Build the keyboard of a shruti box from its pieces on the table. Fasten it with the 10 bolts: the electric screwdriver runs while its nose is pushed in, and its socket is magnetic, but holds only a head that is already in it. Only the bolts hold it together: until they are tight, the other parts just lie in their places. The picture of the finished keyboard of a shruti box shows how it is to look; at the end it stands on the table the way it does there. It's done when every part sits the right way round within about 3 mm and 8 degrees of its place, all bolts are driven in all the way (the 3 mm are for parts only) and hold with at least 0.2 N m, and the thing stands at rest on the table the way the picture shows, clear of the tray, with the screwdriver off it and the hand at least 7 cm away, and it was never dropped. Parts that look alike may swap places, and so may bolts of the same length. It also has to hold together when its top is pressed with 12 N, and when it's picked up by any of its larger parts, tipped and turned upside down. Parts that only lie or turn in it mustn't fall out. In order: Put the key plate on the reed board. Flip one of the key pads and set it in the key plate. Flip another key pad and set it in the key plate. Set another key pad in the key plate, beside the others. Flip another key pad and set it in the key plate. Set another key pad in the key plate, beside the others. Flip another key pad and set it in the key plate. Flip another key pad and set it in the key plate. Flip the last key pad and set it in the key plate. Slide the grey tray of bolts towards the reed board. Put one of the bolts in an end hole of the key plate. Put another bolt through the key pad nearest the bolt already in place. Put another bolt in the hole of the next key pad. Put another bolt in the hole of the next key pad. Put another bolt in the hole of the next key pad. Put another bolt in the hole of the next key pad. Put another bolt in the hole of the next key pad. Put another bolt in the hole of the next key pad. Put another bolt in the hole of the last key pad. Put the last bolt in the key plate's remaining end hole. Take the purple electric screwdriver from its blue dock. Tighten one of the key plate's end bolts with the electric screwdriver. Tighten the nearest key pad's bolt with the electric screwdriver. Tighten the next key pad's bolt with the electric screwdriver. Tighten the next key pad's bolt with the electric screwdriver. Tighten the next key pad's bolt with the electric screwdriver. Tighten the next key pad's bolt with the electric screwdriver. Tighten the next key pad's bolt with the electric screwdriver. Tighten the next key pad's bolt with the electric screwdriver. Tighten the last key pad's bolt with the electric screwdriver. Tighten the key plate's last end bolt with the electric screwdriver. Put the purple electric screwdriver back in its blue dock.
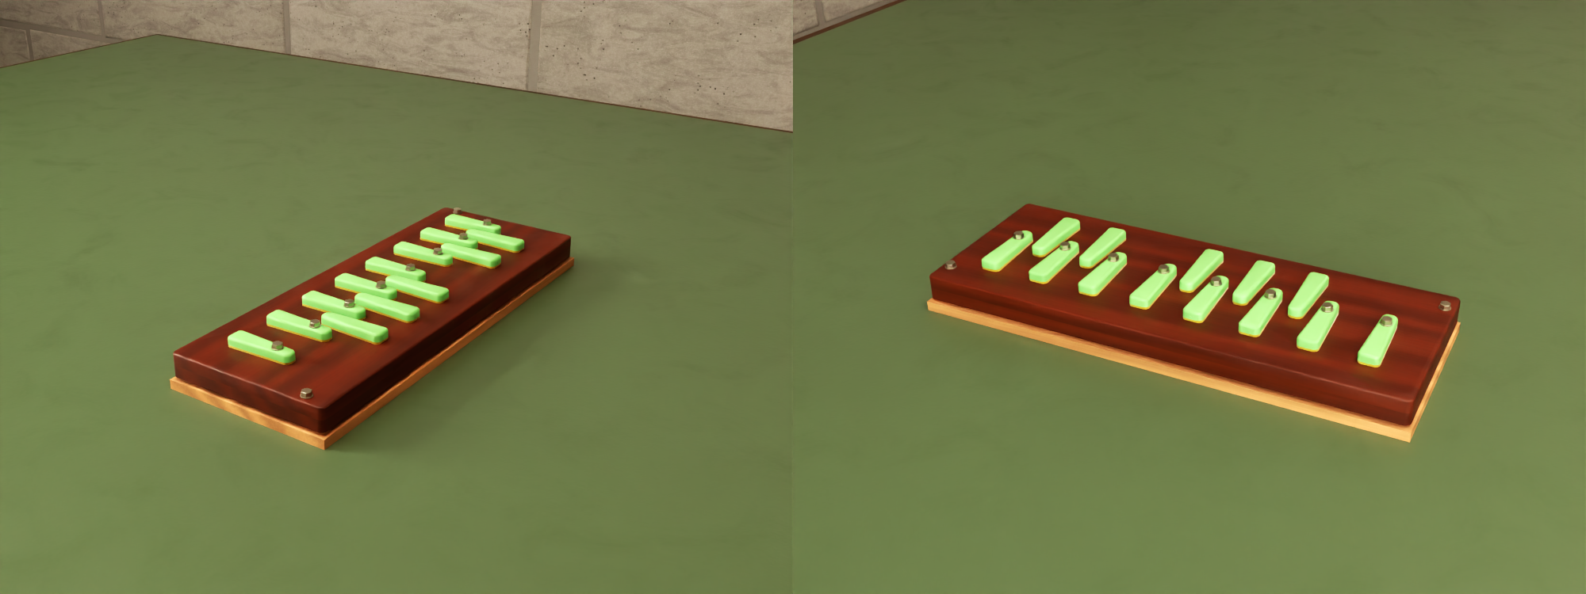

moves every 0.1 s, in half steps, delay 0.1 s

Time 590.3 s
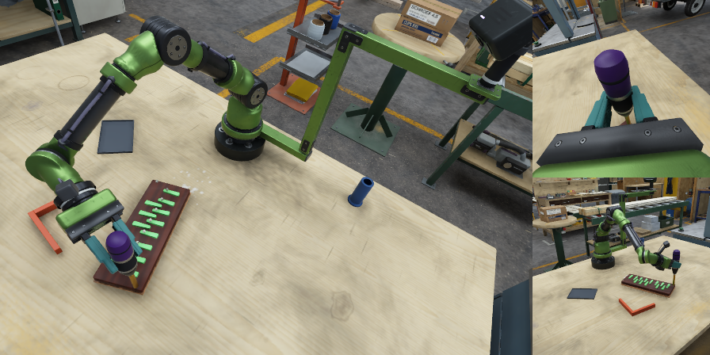C548 R461637311568540439433500425037e465574397

hold
hold
hold
hold
hold
Re490506504
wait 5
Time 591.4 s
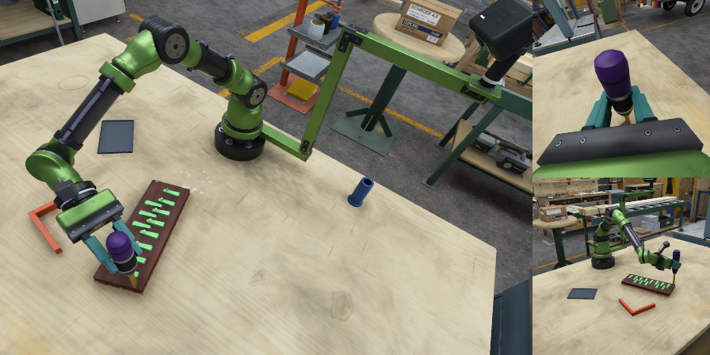C548 R461637311568540439433500425037e464574398

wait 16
R502512500
R502506500
R504504504498500504500
R508502508494500506500
R510502510492500508500
R513504511490500510500
R515506513489500513500
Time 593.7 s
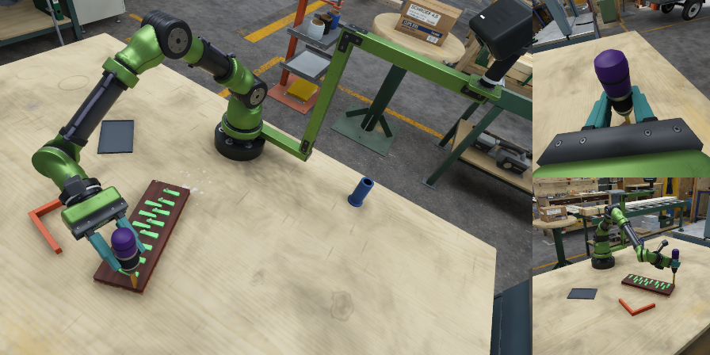C548 R462636312567541437433494426037e465571399

R515506515487500513500
R513508515487500513500
R515508515487502513500
R515508515487500515500
R517510517485498515500
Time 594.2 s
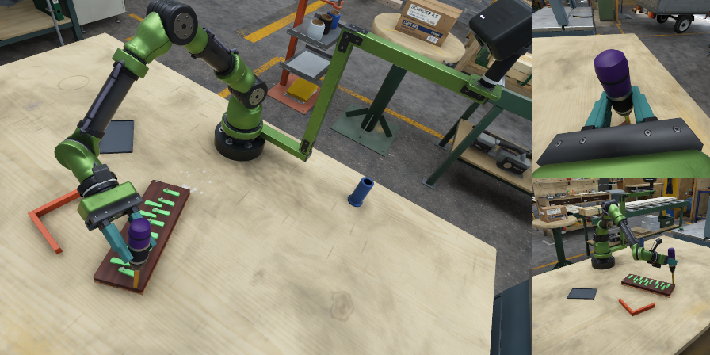C548 R466637317561539431435476428037e467565405

R517510517485498515500
R517508515487500513500
R511504512492500508500
R504498506496498504500
R500492502
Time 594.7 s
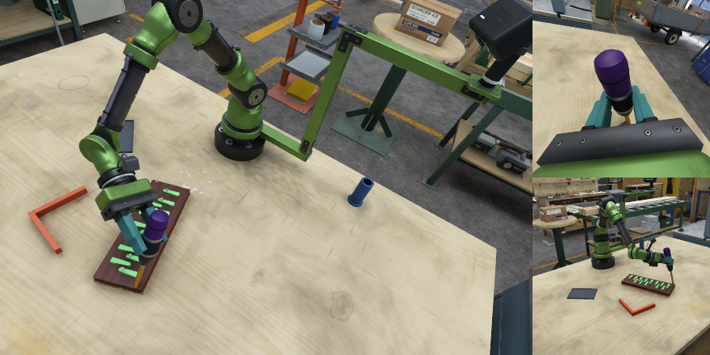C548 R470638320557538427438461432037e469562408

R498482498
R490478496506502498500
R480482497512502493500
R470486495516502491500
R466490492518502489500
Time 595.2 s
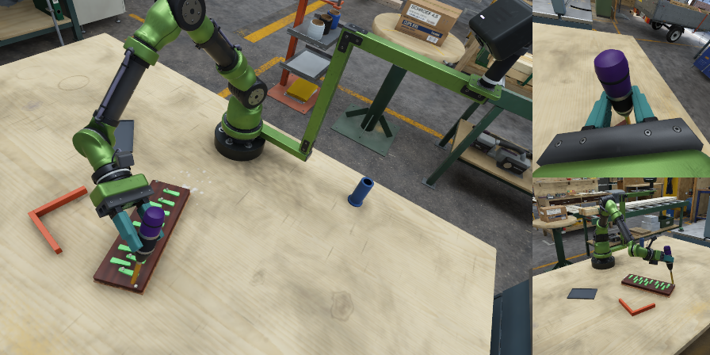C548 R467634320558541429437467430037e470562408

R462492492517500485500
R462492492517500485500
R460490494515502485500
R464490494513502483500
R466490494511500481500
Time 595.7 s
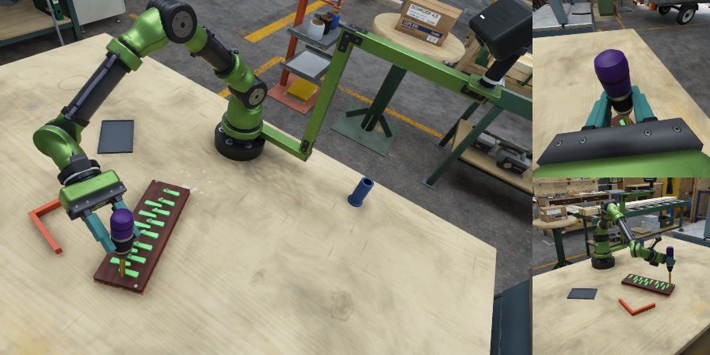C548 R456632318563544436434488426037e464568404

R472490491509500484500
R480492493506500490500
R490496496
R496498498500500498500
hold
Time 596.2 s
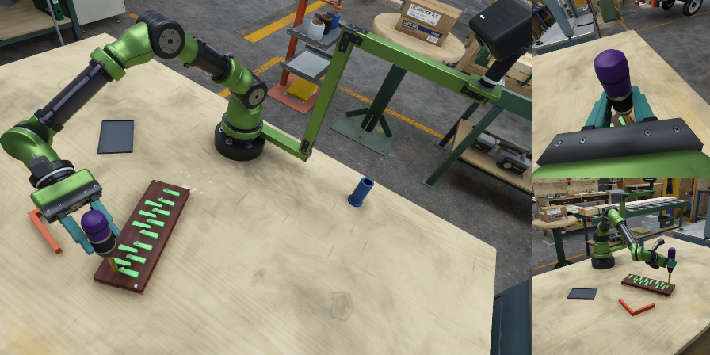C548 R450631316567542439433499426037e461573401

R500498500
hold
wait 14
R500498504
R500498506
R503498512
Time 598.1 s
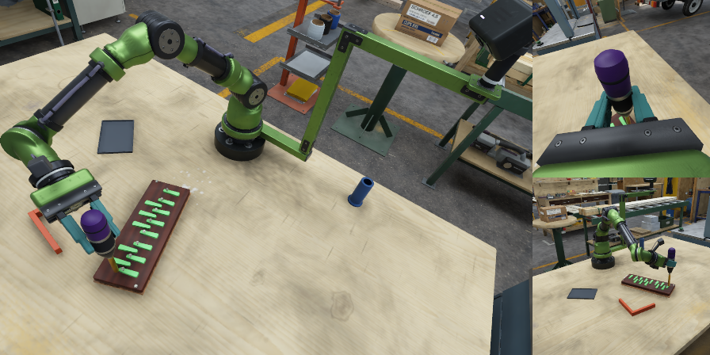C548 R450631317568541439433500426037e461573401

R507498520
R507500520
R507502518
R503506512
R500506502
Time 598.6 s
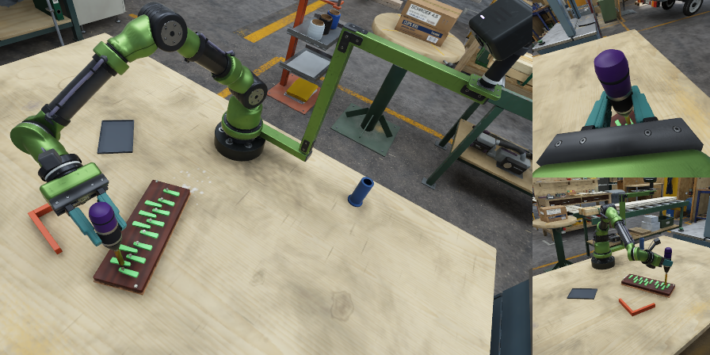C548 R452631321568541439433500426037e462570404

R500506498
R500502496
R500500496
R502500496
hold
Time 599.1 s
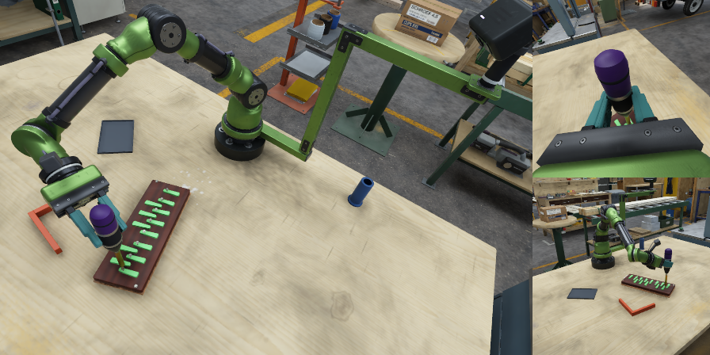C548 R452633321568541439433500426037e461571403

hold
R500494502
R498490504
R496490498
R496490490
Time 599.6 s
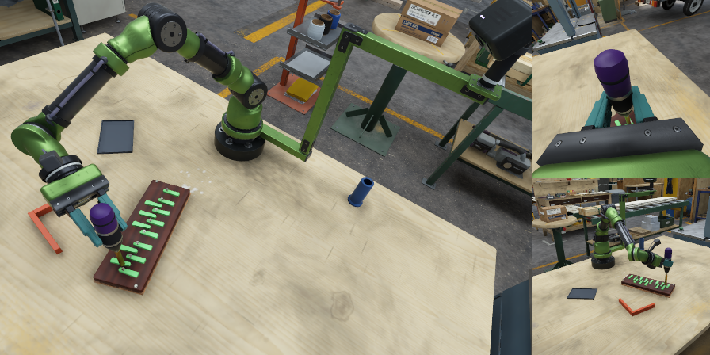C548 R452632321568541439433500426037e462571404

R495492482
R495496478498500498500
R495498480
R495498486
hold
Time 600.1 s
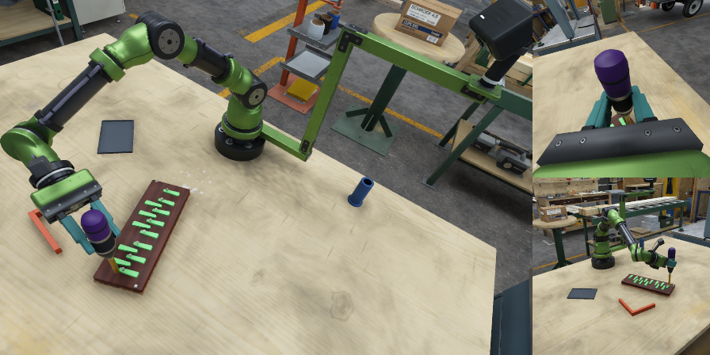C548 R451631316568540439433500425037e461574401

hold
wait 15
R500498502
R502498504
R506498508
R511500514
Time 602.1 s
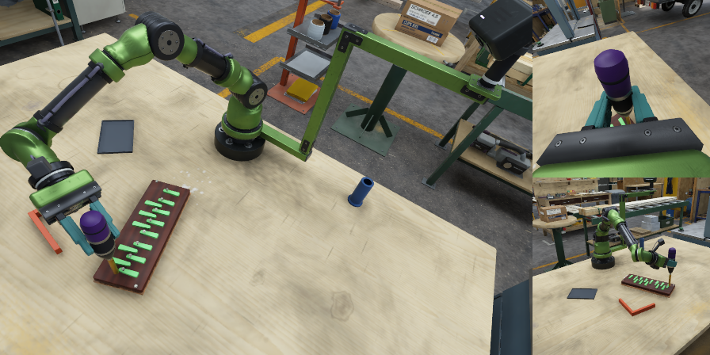C548 R451631316568540439433499426037e461573402

R511502516
R506500510
R502500506
R500502502
R500502500
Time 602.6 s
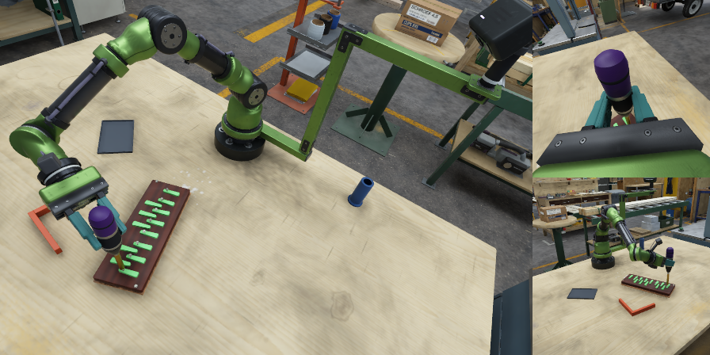C548 R453631319568540439433499426037e462571403

hold
hold
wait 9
R500500502
hold
R500502500
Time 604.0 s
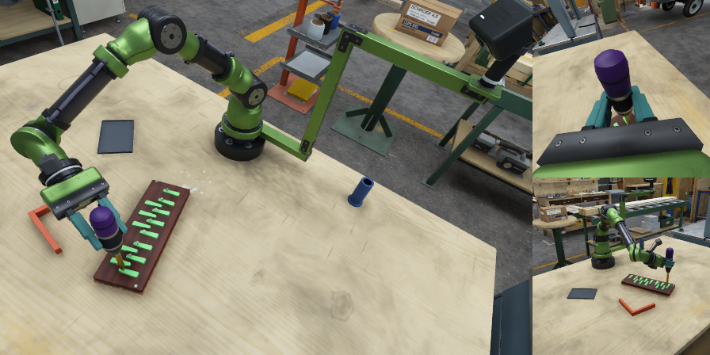C548 R453632319568540439433500426037e462571403

R500502500
R500502500
R500502500
R500502498
R500502498
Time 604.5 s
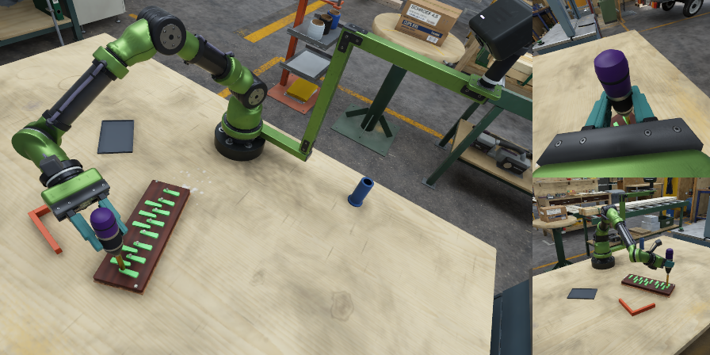C548 R453633319568540439433499426037e461572403

R500504500
R500504502
R500506502
hold
R500506500
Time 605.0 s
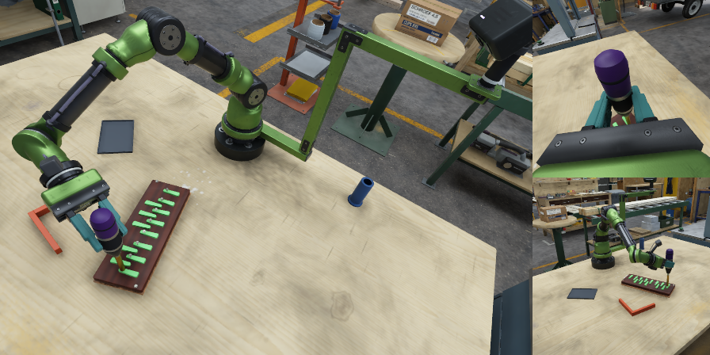C548 R453633319568540438433499426037e461572403

hold
R500506502
hold
hold
hold
hold
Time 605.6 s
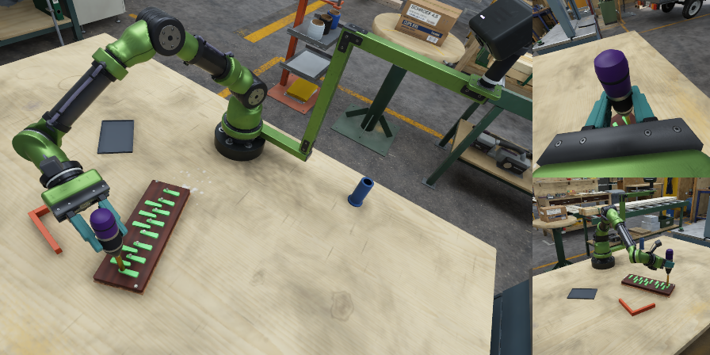C548 R453633319568540438433499426037e461572403

hold
hold
hold
hold
hold
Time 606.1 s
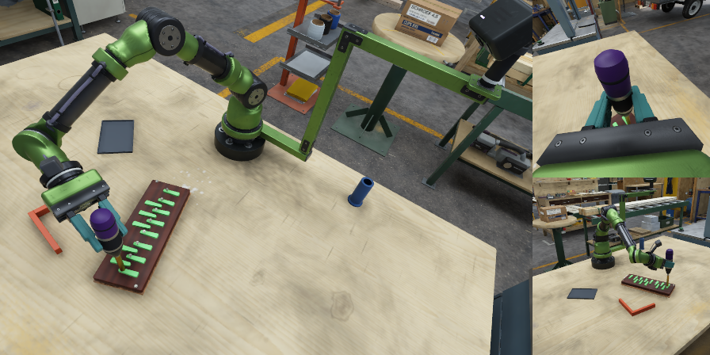C548 R453633319568540438433499426037e461572403

hold
R500506500
R500508500
R500510500
R500510500
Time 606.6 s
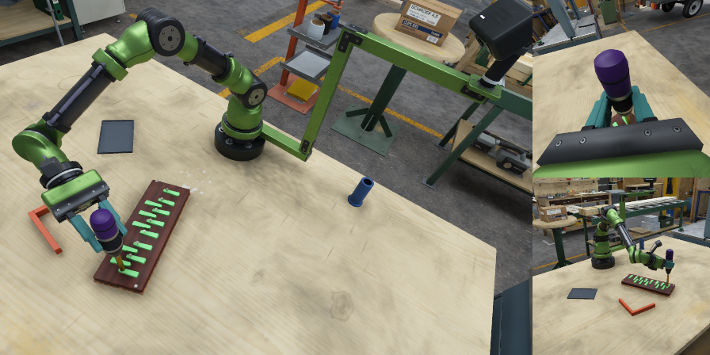C548 R453633319568540439433499426037e461572403

hold
R500510500
hold
hold
R500510500
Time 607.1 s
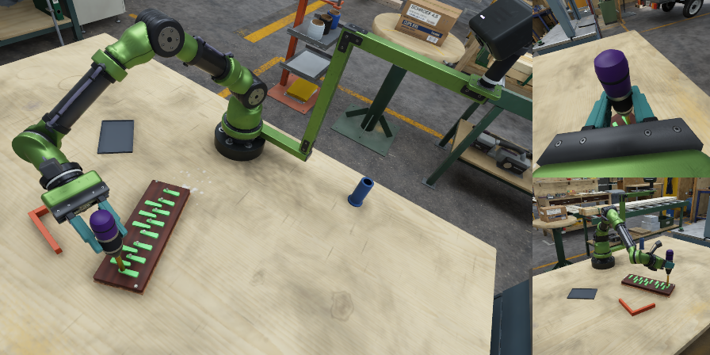C548 R452634319568540439433500426037e461573402

hold
hold
R502510502
hold
R500510500
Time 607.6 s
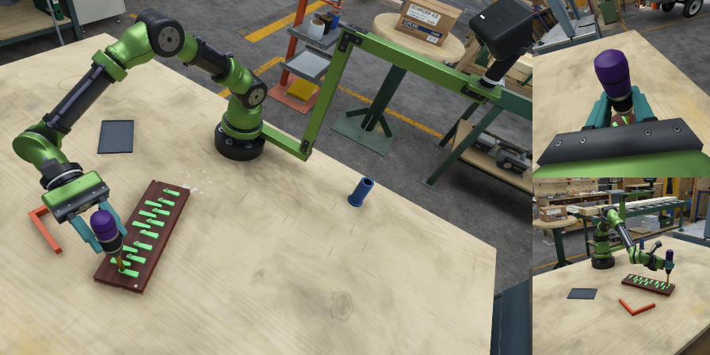C548 R453634319568540439433499426037e461573402

R500510500
hold
hold
hold
hold
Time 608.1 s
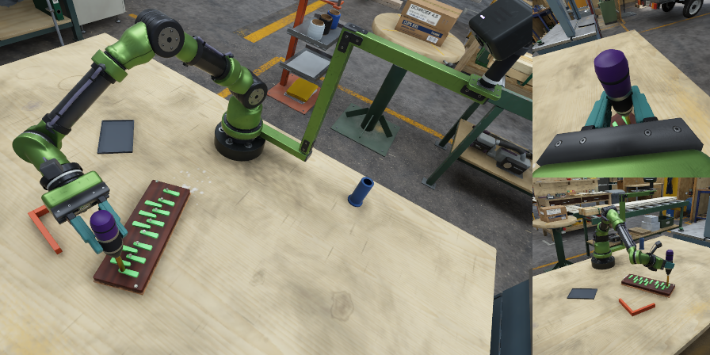C548 R452634319568540439433500426037e461573402

hold
hold
R500512500
R500514500
hold
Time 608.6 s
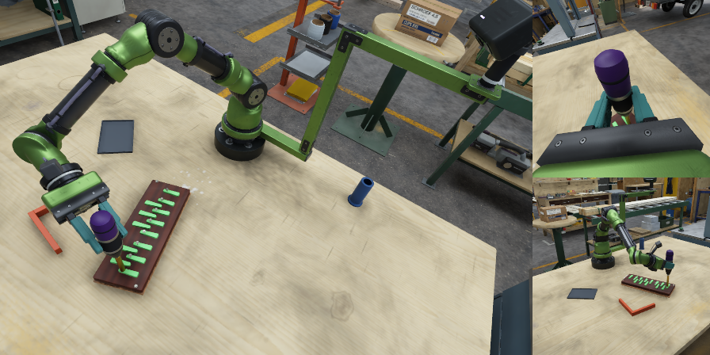C548 R452634319568540439433500426037e460573402

R502516502
hold
hold
hold
R500516500
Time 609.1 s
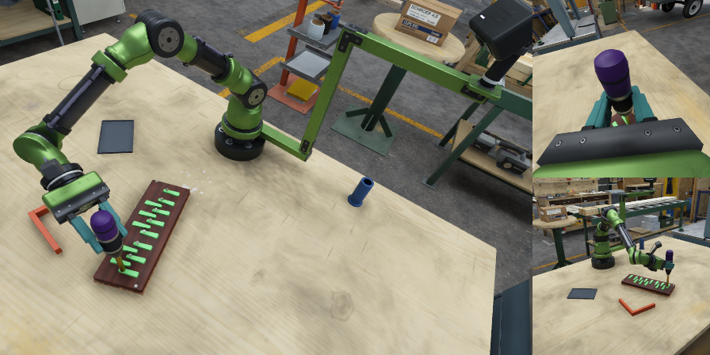C548 R452635319568540438433499426037e460573402

hold
hold
R502518500
hold
hold
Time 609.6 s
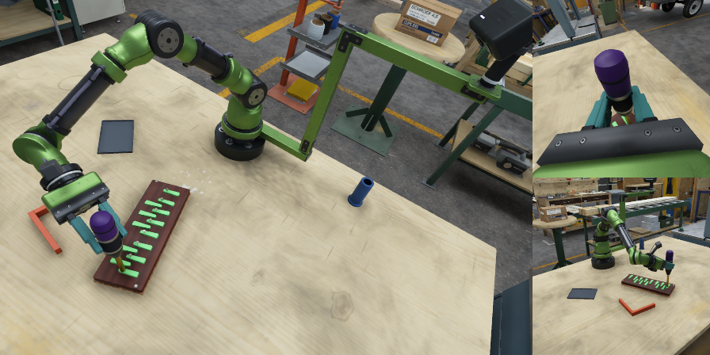C548 R452635319568540439433500426037e460573402

hold
hold
hold
hold
hold
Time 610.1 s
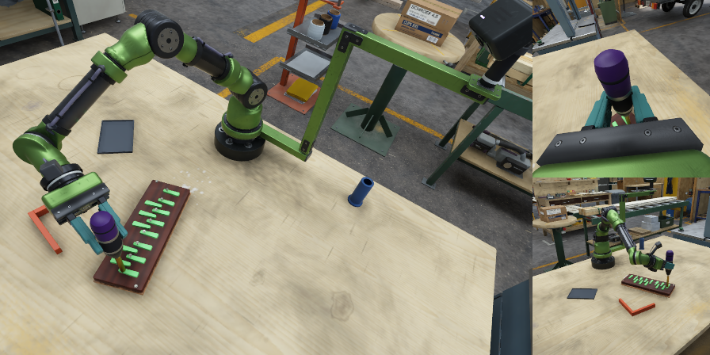C548 R452635319568540439433500426037e460573402

hold
hold
hold
R502516502
R502518502
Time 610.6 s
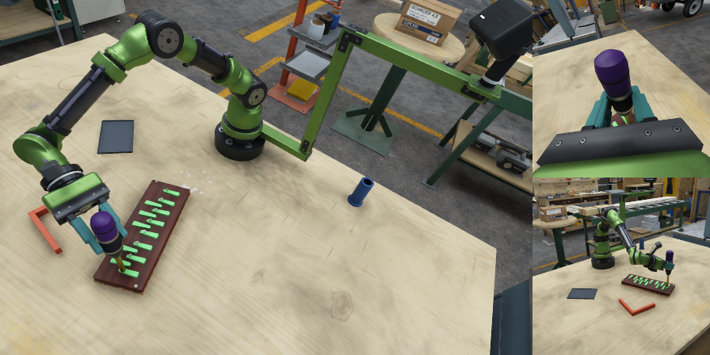C548 R452635319568540439433500426037e460573402

hold
R500516500
R500516500
hold
hold
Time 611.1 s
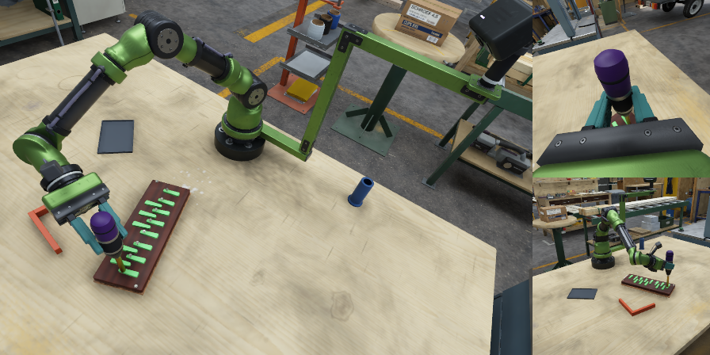C548 R452635319568539439433500425037e460574402

hold
hold
hold
hold
hold
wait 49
